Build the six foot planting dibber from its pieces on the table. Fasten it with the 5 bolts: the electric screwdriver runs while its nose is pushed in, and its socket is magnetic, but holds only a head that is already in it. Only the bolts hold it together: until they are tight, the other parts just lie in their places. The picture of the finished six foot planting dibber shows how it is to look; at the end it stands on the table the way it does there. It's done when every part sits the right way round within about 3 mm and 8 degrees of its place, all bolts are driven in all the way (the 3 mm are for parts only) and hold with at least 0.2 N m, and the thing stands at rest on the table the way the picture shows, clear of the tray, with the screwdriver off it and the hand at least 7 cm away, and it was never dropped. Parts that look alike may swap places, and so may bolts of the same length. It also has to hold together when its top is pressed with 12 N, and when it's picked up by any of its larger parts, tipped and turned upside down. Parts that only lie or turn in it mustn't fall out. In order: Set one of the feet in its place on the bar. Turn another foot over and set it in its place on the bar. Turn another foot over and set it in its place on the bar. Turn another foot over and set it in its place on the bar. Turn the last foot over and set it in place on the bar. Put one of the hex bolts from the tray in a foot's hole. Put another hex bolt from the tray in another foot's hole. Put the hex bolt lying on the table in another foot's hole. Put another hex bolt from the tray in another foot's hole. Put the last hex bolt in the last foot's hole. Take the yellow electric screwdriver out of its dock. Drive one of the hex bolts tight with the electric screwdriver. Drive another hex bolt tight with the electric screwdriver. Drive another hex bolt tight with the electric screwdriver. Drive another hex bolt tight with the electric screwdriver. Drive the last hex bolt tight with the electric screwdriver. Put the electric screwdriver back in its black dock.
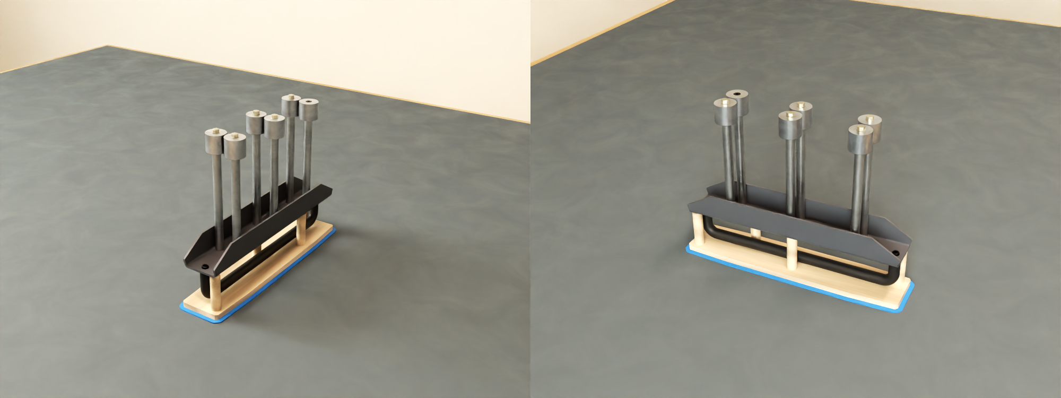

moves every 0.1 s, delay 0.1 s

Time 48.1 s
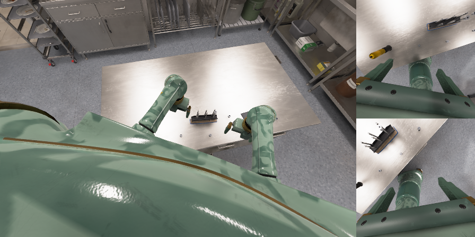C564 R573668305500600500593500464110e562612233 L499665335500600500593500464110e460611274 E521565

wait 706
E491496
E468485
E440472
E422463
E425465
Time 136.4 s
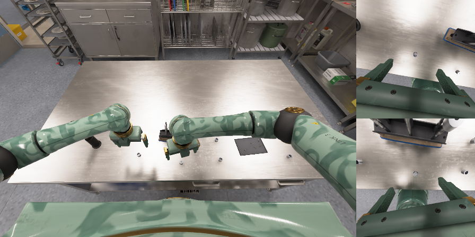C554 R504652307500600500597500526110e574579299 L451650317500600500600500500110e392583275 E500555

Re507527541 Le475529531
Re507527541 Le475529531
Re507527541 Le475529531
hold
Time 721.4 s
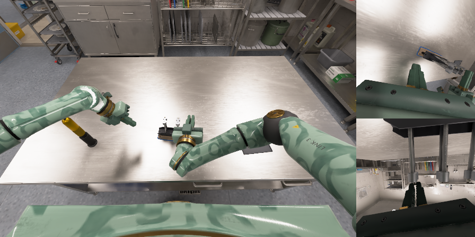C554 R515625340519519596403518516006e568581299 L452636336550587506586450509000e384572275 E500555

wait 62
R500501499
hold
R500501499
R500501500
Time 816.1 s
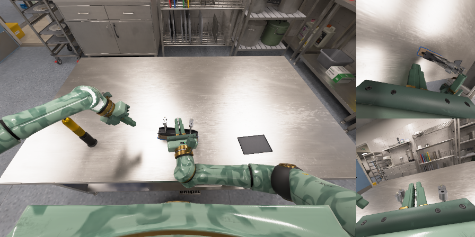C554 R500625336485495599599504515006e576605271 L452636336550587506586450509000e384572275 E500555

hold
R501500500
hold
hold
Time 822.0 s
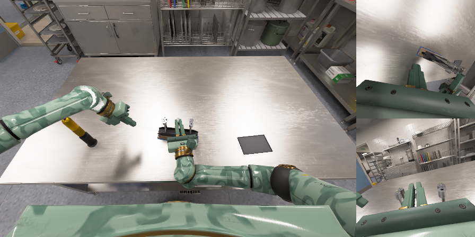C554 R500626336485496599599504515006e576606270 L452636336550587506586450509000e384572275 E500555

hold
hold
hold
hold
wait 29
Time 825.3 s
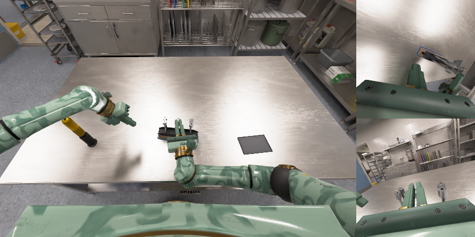C554 R500626336485496599599504515006e576606270 L452636336550587506586450509000e384572275 E500555

hold
hold
hold
hold
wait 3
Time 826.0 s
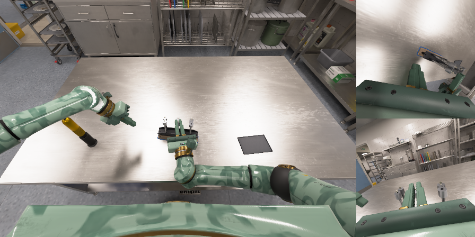C554 R500626336485496599599504515006e576606270 L452636336550587506586450509000e384572275 E500555

hold
hold
hold
hold
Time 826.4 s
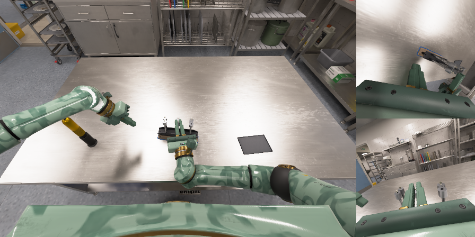C554 R500626336485496599599504515006e576606270 L452636336550587506586450509000e384572275 E500555

hold
R500500499
hold
hold
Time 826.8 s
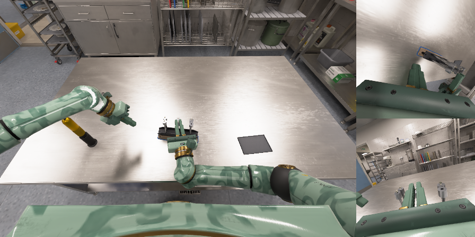C554 R500626336485496599599504515006e576606270 L452636336550587506586450509000e384572275 E500555

hold
R499501500
hold
hold
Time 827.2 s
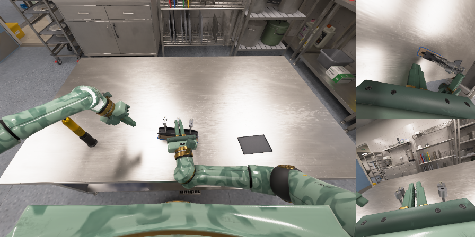C554 R500626336485496599599504515006e576606270 L452636336550587506586450509000e384572275 E500555

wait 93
R500500499500500500514
R500500499500500500508
hold
hold
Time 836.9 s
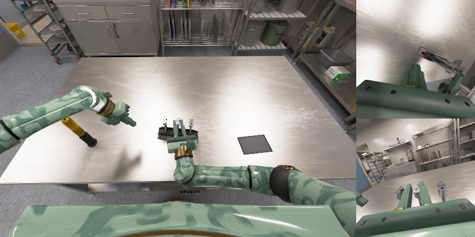C554 R500627336485496599599504515014e576606270 L452636336550587506586450509000e384572275 E500555

R500498499 L498498500
R501497498 L495497499501502502500
R502495496 L489494499502504504514
R503492493 L482491499502505505508
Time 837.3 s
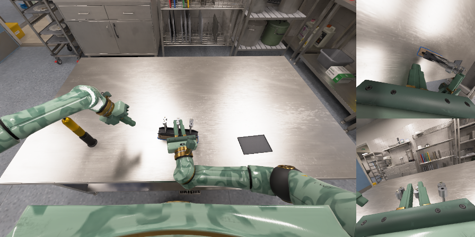C554 R500626335485496599599504515014e577606269 L450635336547588506588452506005e383571275 E500555

R508488490500501500503 L475485497502507507509
R516486487 L469480496503509508500
R524487484499502499492 L464476494503510509520
R532491483499503499500e529495489 L460474494503511510500
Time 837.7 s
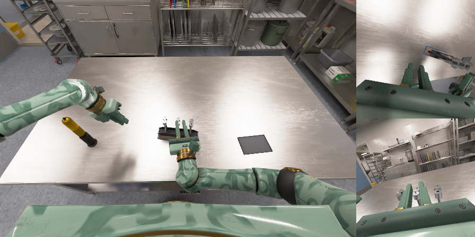C554 R505621331486496599599504514017e584605266 L439628335540592505592460496027e378565272 E500555

R539496483499503499494 L458474494503511510512
R544501483500503499500 L457473495502511510500
R544505485500503498495e534490484 L456472495502512510511
R541506488499503498500 L453472496501512510500
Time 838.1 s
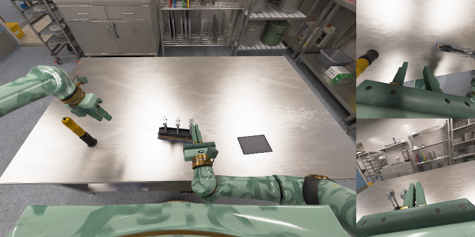C554 R521620324490498599599502510000e598602260 L422618332527596503594474480050e372556267 E500555

R535506491499503499500 L452475497501511510505
R527505494500503499500 L453479497500511510500
R519503495500502499500 L457485496500512510500
R512501497 L462492497500511510500
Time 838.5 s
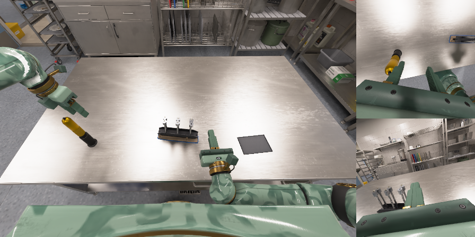C554 R534623320493500600600500507000e606598256 L402608331514599502592488464055e369550262 E500555

R507500498500501500500e504497501 L470499497500509508500
L478504497500508507500
L486508498500506505500
L493507499500503503500
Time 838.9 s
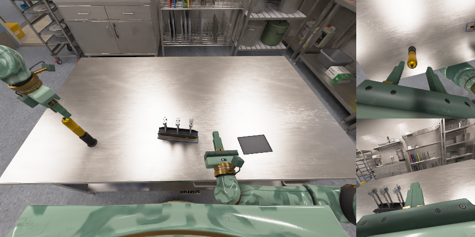C554 R537623319494500600600500506000e607597256 L391608329503600501587498452055e368550260 E500555

L497505499500501502500
hold
hold
L501500500
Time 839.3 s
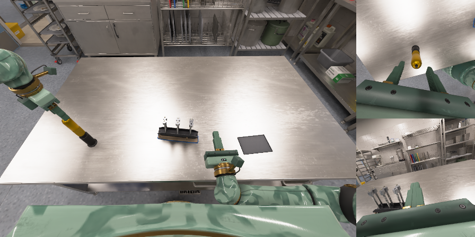C554 R537623319494500600600500506000e607597256 L390610329501600501587500450055e368550260 E500555

hold
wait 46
L500503500
L500509499
L500517499
